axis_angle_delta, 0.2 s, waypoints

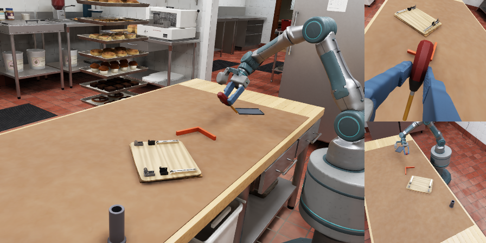R 612 40 144, 14 69 -71, 97 -23 -2, 30. Base. Camera -102 1409 609, 53 -77 -36, -81 -59 7

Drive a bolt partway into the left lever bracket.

position: -1.4 5.3 0.8; rotation: 0.78 -0.01 0.63 6.4; gripper: 0.0
